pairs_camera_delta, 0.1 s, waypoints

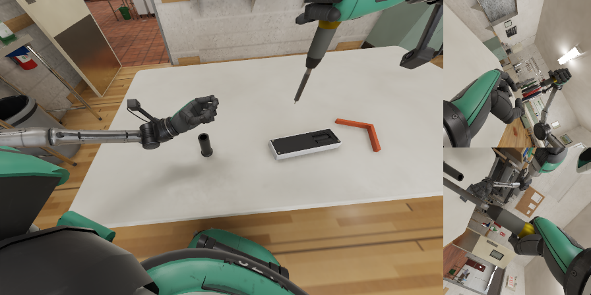R 141 -255 257, -55 -57 61, -82 50 -27, 0, tips 35 63 103, 20 36 70, 6 36 69, -9 32 63, -22 32 59. L -16 -99 387, 84 12 -53, -42 77 -49, 8, tips 18 -30 107, 18 -64 108, 6 -43 74, -10 -41 66, -21 -40 59. Base. Head 20 46. Camera 493, -5 -58 -81

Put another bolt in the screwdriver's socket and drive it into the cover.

R: position x=+60 y=-1 z=+36 rotation rx=-0.3 ry=+2.5 rz=+2.4 thumb thumb_x=-1 thumb_y=+2 thumb_z=-1 index index_x=+2 index_y=+8 index_z=-15 middle middle_x=+0 middle_y=+10 middle_z=-11 ring ring_x=-1 ring_y=+11 ring_z=-9 little little_x=+0 little_y=+7 little_z=-9 | L: position x=-3 y=-1 z=+2 rotation rx=-0.1 ry=+0.6 rz=-0.4 grip=+7 thumb thumb_x=-1 thumb_y=+5 thumb_z=+0 index index_x=-1 index_y=-4 index_z=+0 middle middle_x=+0 middle_y=+0 middle_z=+0 ring ring_x=+0 ring_y=+0 ring_z=+0 little little_x=-1 little_y=+0 little_z=-1 | base forward=+0 left=+0 turn_left=+0.0 | head pan=-0.2 tilt=+0.1
